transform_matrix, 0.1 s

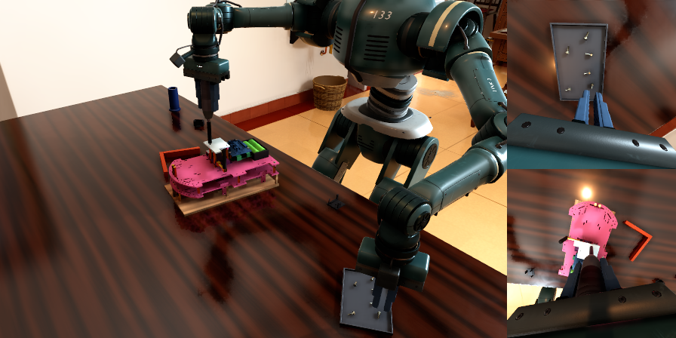R 520 -148 250, 1 0 -100, 34 -94 0, 31. L 533 440 51, 0 0 -100, -43 90 0, 10. Base. Camera 1031 685 634, -53 -67 -51, -78 62 0
right matrix: 0.939 0.343 0.005 0.520 0.343 -0.939 0.003 -0.148 0.006 -0.001 -1.000 0.250; gripper: 0.031
left matrix: -0.901 -0.433 0.000 0.533 -0.433 0.901 0.000 0.440 0.000 0.000 -1.000 0.051; gripper: 0.010
base: 0.000 0.000 0.000

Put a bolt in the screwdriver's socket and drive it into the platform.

right matrix: 0.939 0.343 0.005 0.520 0.343 -0.939 0.004 -0.149 0.006 -0.002 -1.000 0.245; gripper: 0.000
left matrix: -0.901 -0.433 -0.001 0.534 -0.433 0.901 0.000 0.440 0.000 0.001 -1.000 0.050
